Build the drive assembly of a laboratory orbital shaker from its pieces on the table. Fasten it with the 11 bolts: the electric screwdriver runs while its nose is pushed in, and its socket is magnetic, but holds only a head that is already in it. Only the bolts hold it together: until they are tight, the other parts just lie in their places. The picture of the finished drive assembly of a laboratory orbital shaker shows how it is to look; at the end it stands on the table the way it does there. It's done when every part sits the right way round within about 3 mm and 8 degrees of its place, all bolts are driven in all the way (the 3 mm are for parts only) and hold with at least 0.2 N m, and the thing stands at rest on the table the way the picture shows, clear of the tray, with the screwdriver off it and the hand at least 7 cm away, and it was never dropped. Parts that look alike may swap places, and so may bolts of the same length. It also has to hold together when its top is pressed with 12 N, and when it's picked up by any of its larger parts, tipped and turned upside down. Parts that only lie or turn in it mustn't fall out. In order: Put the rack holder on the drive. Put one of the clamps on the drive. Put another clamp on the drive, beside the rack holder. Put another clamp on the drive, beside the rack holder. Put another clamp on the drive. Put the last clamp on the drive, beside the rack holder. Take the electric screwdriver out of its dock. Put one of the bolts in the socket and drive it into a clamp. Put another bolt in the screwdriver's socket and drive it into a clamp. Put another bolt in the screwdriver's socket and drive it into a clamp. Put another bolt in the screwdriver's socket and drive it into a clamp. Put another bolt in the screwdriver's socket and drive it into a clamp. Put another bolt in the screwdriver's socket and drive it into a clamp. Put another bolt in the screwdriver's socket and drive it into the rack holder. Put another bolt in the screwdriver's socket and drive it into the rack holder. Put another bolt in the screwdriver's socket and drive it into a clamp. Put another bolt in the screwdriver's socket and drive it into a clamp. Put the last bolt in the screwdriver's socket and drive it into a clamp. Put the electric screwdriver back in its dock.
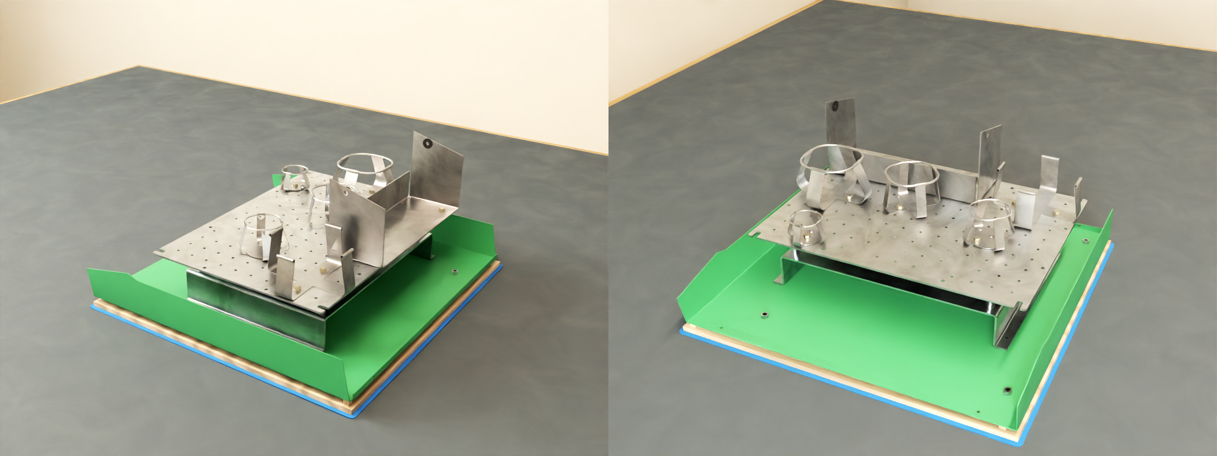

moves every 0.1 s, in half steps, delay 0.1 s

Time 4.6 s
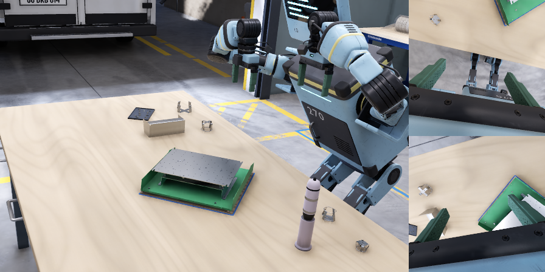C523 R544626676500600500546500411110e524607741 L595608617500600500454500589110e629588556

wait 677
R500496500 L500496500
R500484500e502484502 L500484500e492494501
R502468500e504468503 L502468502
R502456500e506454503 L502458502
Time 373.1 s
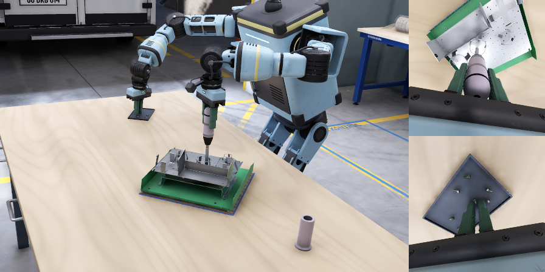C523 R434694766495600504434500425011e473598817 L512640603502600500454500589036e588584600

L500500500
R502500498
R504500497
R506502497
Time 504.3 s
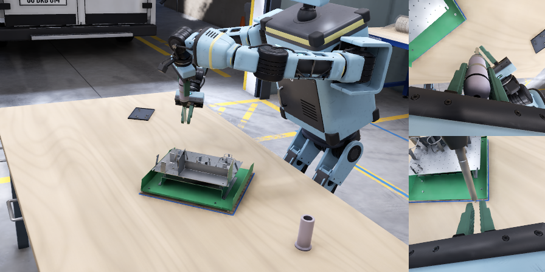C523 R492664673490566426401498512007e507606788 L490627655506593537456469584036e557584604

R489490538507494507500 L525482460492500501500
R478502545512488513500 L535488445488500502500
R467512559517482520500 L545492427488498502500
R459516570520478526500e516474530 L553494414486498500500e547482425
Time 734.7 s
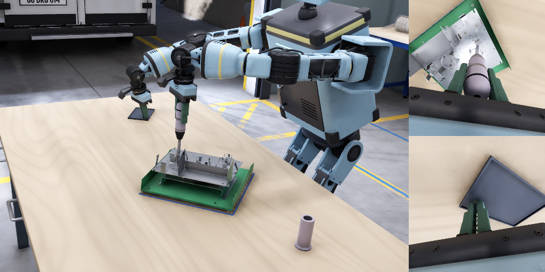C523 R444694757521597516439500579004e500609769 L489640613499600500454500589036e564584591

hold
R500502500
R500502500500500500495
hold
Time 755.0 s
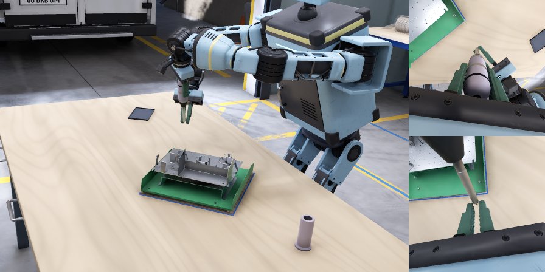C523 R491665671491579439402503518014e502604779 L489629656506592539456468584036e557587606

hold
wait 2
R501498504 L500494498
R501494506e499488506 L499488496
R502484512 L503484492
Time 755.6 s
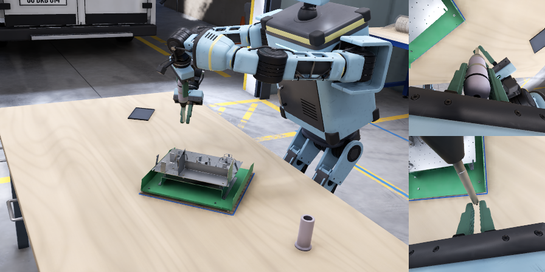C523 R491664671491579440402503518012e502603779 L489628655506592539456468584036e557586606

R503474524502500500500 L508484487498500500500
R504468534506500499500 L517484480496500501500
R505470540510500499500 L531494474492500501500e521486457
R507470550516500498500 L545502462488498502500
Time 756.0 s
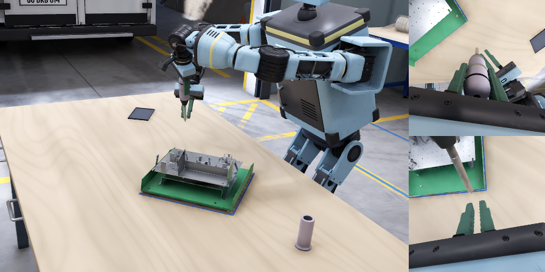C523 R492659677492581442402503518012e504598785 L491626652506593536456470585036e559584600

R506464564524500497500 L560508452486498502500
R510458575528498496500 L569510444484500500500
R511452583532500496500 L575508440482500500500
R510448589534500496500 L578506437480498501500e555482430
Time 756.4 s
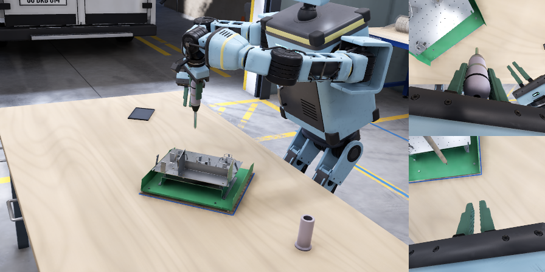C523 R494651691494590456402502518012e508592792 L504628641504597525456479587036e568583584

R508446590536500495500 L578506433480498501500
R506448590535500493500e517468522 L574506436480498501500
R504450590534500496500 L569506438480498503500
R503454586532500496500 L562506447484500502500
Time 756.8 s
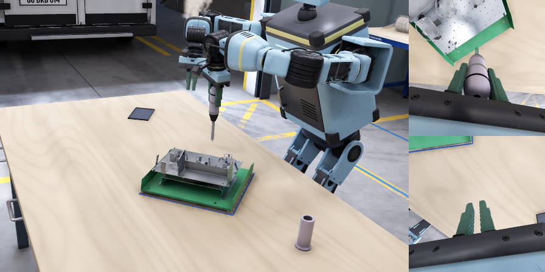C523 R495639710497598480402501519012e512585798 L521630627502599510454492589036e581579572

R506466574527500494500 L551512461488500500500
R503472552520500497500 L535512473492498499500
R500482534514500498500 L520522483494498499500
R498490518 L509526491
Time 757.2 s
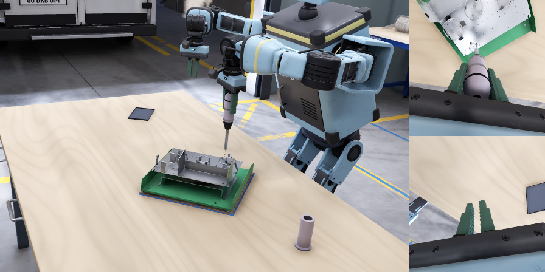C523 R496632724499600497402499519012e515584801 L530633619501600502453499589036e587580567

L504522497
R500498502502500500500 L500512500
L500504500
R500500500
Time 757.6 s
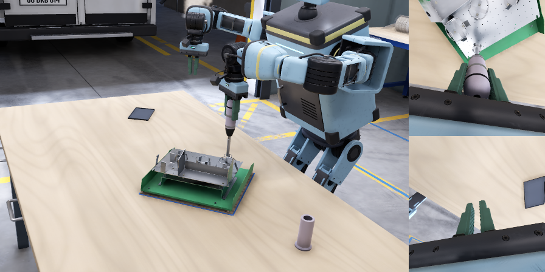C523 R496631726499600499402500519012e515583801 L531637619501600501453500589036e587582566

L500498500
hold
hold
hold
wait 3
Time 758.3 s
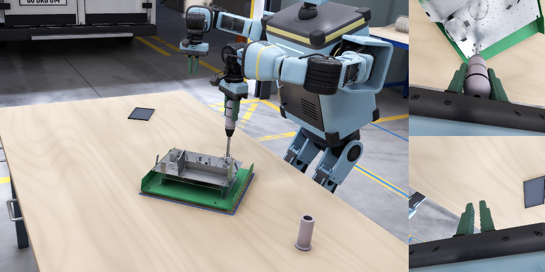C523 R496631726499600499402500519012e515583801 L531637619501600501453500589036e587582566

hold
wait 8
L500500500
L502502502
L502504502
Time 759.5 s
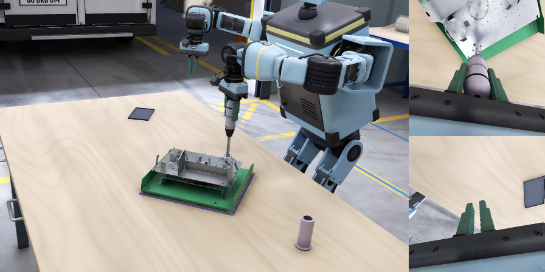C523 R496631726499600499402500519012e515583801 L531638619501600501453500589036e587582566

L502504500
L500504500
L500502500
L500500500
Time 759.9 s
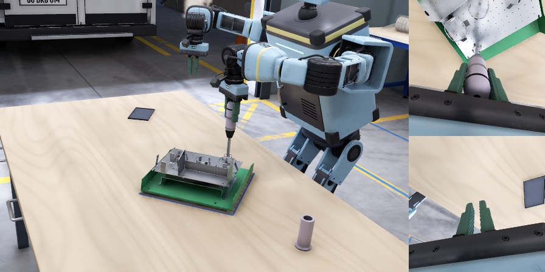C523 R496631726499600499402500519012e515583801 L531639619501600501453500588036e587583566

L500500500
L500502500
L500502500
hold
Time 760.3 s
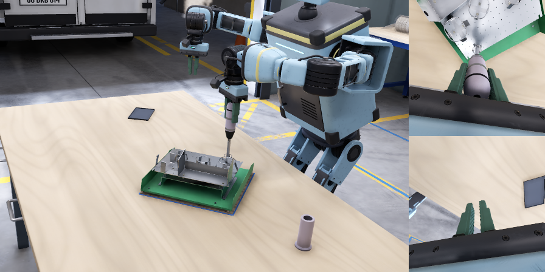C523 R496631726499600499402500519012e515583801 L531640619501600501453500589036e587583566

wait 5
L500498500
hold
L500500500
L500502500
L500506500
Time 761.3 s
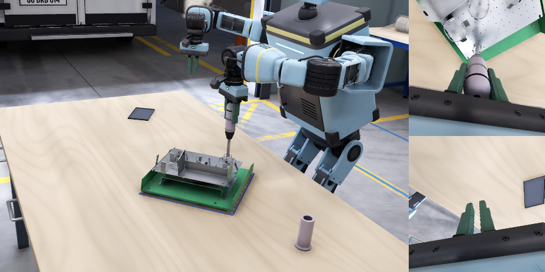C523 R496631726499600499402500519012e515583801 L531640619501600501453500589036e587584566

L500508500
L498510500
L498514500
L498514498
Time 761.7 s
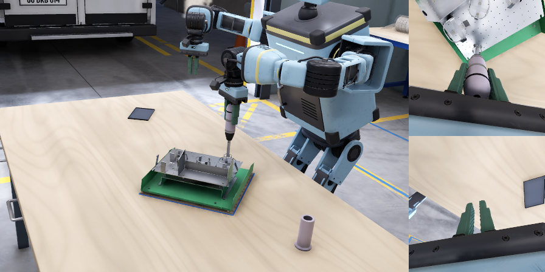C523 R496631726499600499402500519012e515583801 L531641619502600501453500589036e587584566

L500514498
hold
hold
hold
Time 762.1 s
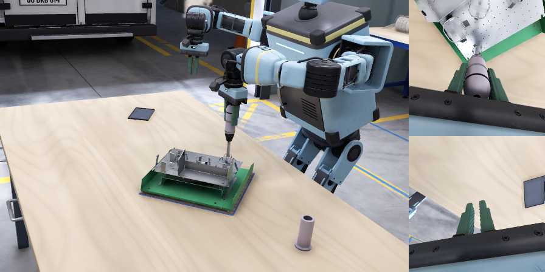C523 R496631726499600499402500519012e515583801 L531642619502600501453500589036e587585566

hold
hold
L500512500
hold
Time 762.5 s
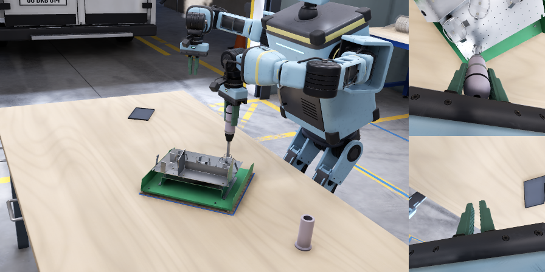C523 R496631726499600499402500519012e515583801 L531642619502600501453500589036e587585566

hold
hold
hold
hold
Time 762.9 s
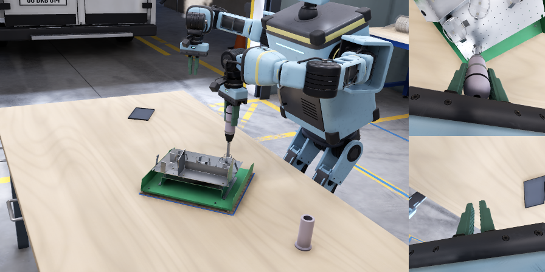C523 R496631726499600499402500519012e515583801 L531642619502600501453500589036e587585566

hold
hold
hold
hold
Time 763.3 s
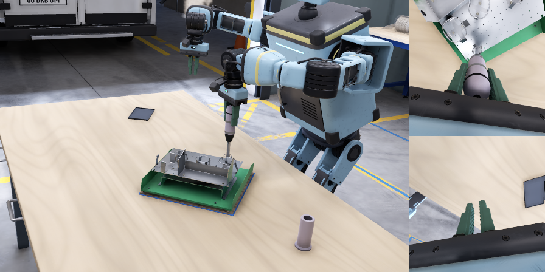C523 R496631726499600499402500519012e515583801 L531642619502600501453500589036e587585566

hold
hold
hold
hold
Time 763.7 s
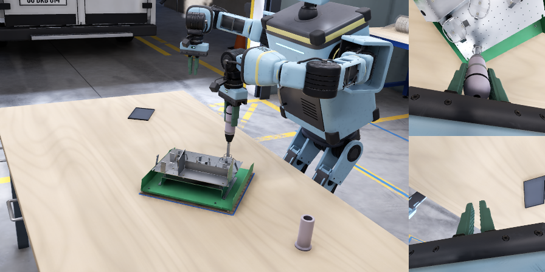C523 R496631726499600499402500519012e515583801 L531642619502600501453500589036e587585566

hold
hold
hold
hold
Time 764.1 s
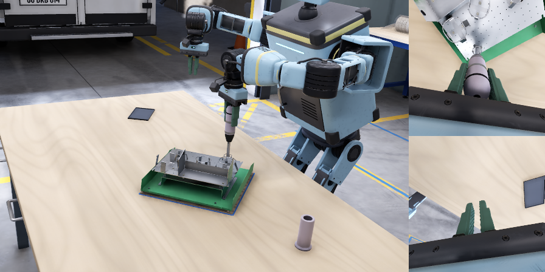C523 R496631726499600499402500519012e515583801 L531642619502600501453500588036e587585566

hold
hold
hold
hold
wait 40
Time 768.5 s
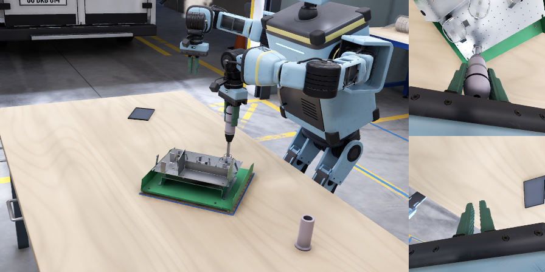C523 R496631726499600499402500519012e515583801 L531642619502600501453500589036e587585566

hold
hold
hold
hold
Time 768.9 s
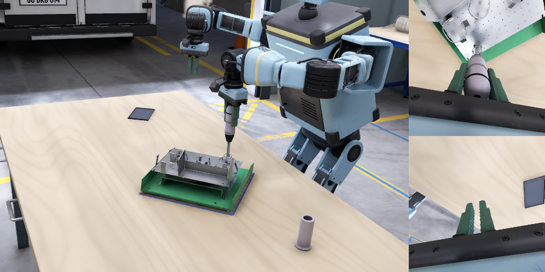C523 R496631726499600499402500519012e515583801 L531642619502600501453500589036e587585566

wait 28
L498502498
L500496498
L500486500
L500476500e502482500
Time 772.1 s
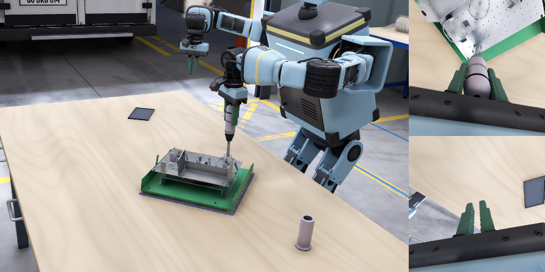C523 R496631726500600499402500519012e515583801 L531641619502600501453500589036e587585566

L502458498
L505454495
L512458484
L518466469
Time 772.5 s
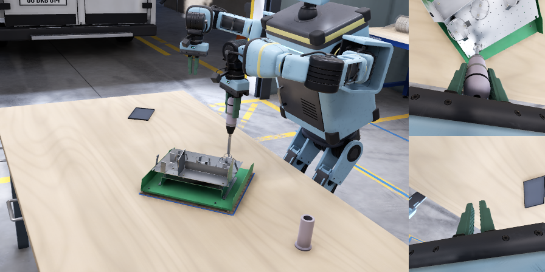C523 R496631726499600499402500519012e515583801 L532633617501600501453500588036e589580565

L526466454
L533464443
L539464430e565486469
L542466422
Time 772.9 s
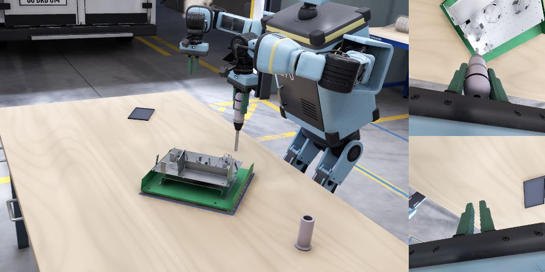C523 R496631726499600499402500519012e515584801 L539625605501600501453499589036e601577559

L543476416
L543484414
L545496413
L549504413e578510482
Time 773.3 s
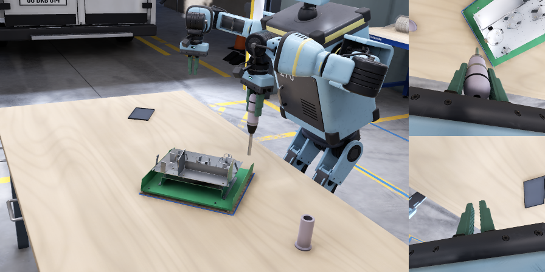C523 R496631726499600499402500519012e515584801 L548622586501600501453499589036e617579554

Re500494500 L549508413
L549508415
L547508413
L547514411
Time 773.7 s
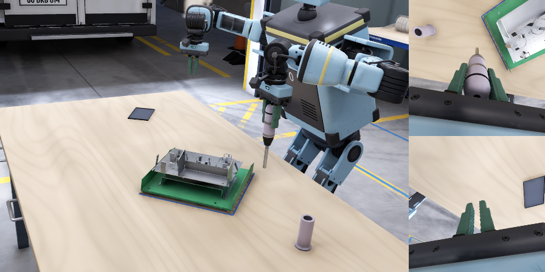C523 R496631726499600499402500519012e515583801 L559624567501600501453499589036e633582551

L547512411
L548512409
L549510411
L549512415e545504506
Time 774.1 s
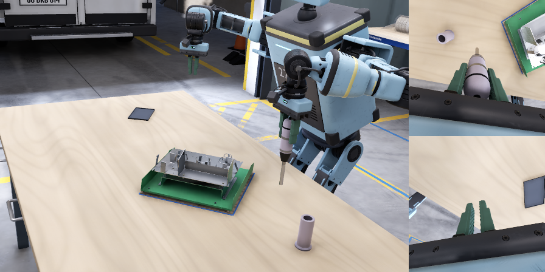C523 R496631726499600499402500519012e515583801 L569627548501600501453499589036e644585551

Re500500500 L546512421
L544512424
L538512434
L529500446
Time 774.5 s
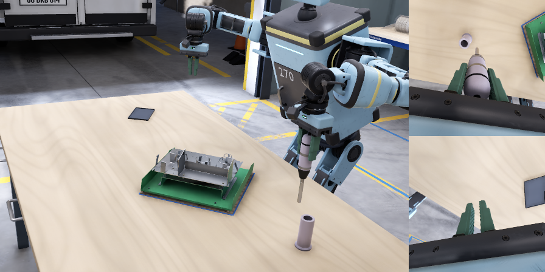C523 R496631726499600499402500519012e515583801 L579630531501600502453499589036e651587552

L521502459
L513500474e504494501
L506500487
L501498496
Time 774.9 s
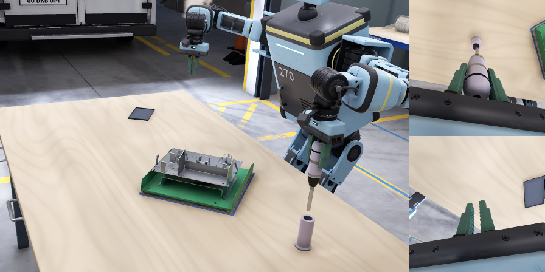C523 R496631726499600499402499519012e515582801 L582630525501600501453500588036e652586553

hold
hold
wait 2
L500502500
L500508502
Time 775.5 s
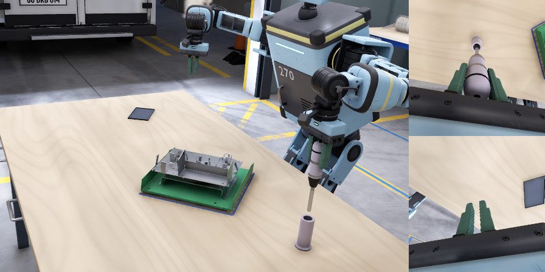C523 R496631726499600499402500519012e515582801 L582631525502600501453500588036e652586553

L503518504
L504526503
L504532501500500502500
L502534500
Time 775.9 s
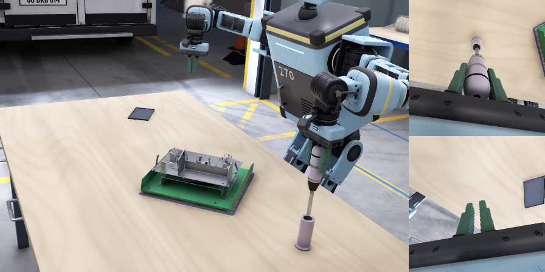C523 R496631726499600499402500519012e515582801 L582636525501600501454500589036e653587553

L500538498
L500548498
L500552498
L500552498
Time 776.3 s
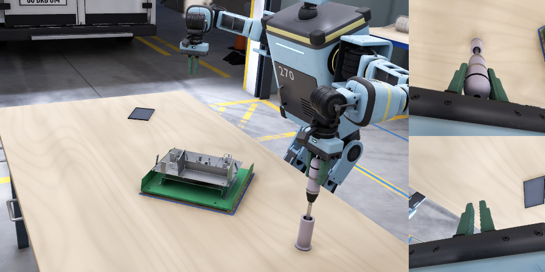C523 R496631726499600499402500519012e515582801 L583646525501600501453499589036e653589553

L500544500
L500536500
L500528502
L502520502
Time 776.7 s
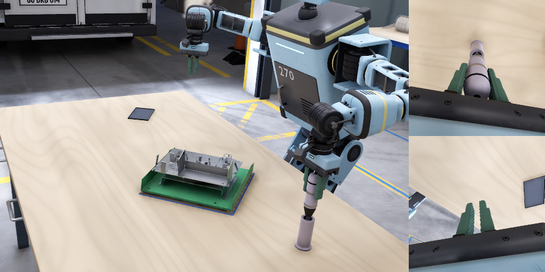C523 R496631726499600499402500519012e515582801 L582655525501600501454499589036e653591553

L502514502
L502508500
L502504500
L502502500
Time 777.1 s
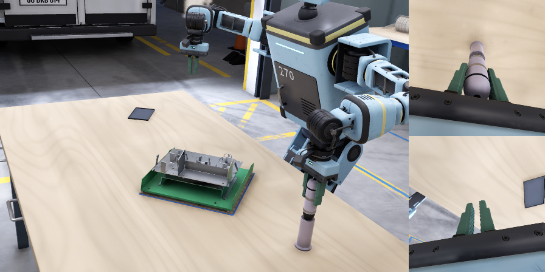C523 R496631726499600499402500519012e515582801 L583658525500600501454499589036e653592553

hold
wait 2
L502502500500500498520
hold
hold
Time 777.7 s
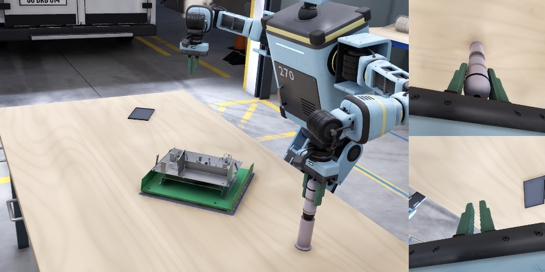C523 R496631726499600499402500519012e515582801 L583659525501600501454499589050e653592553

hold
hold
L500490500
L500480500
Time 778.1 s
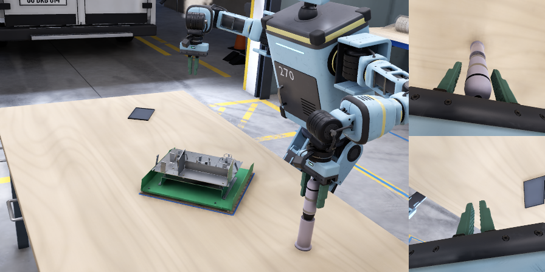C523 R496631726499600499402500519012e515582801 L583659525501600501454500589056e653592553

L500464500
L498448500
L500432500
L502426500
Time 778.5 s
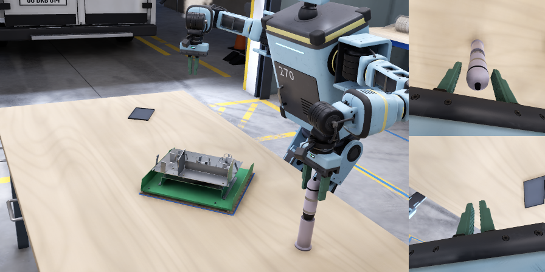C523 R496631726499600499402500519012e515582801 L583649525501600501454500589056e654590553

L502430498
L499444496
L497462496e496486499
L498476498
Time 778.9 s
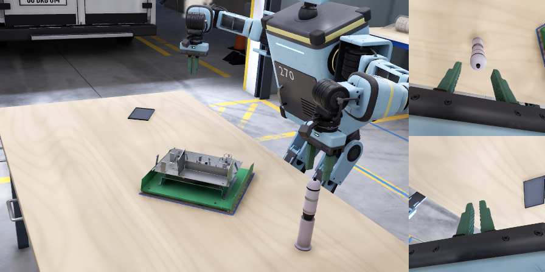C523 R496631726499600499402500519012e515582801 L583636524501600501454499589056e653587553

hold
hold
L500500500
hold
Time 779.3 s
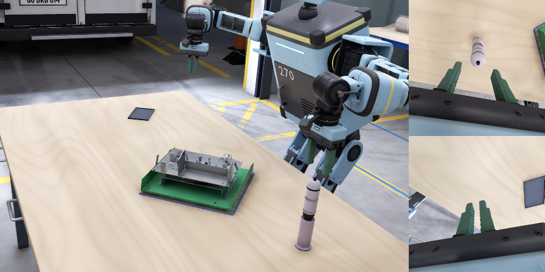C523 R496631726499600499402500519012e515582801 L583634524501600501454499589056e653587553

hold
hold
hold
hold
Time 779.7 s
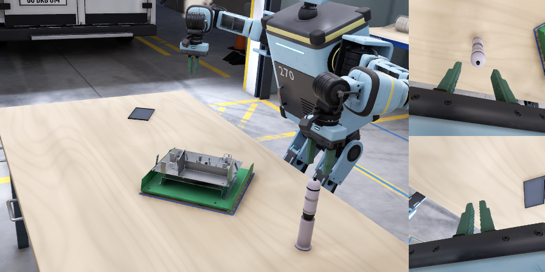C523 R496631726499600499402500519012e515582801 L583634524501600501454499589056e653587553

hold
hold
hold
hold
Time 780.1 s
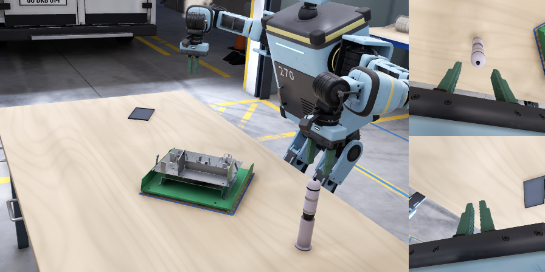C523 R496631726499600499402500519012e515582801 L583634524501600501454499589056e653587553

done
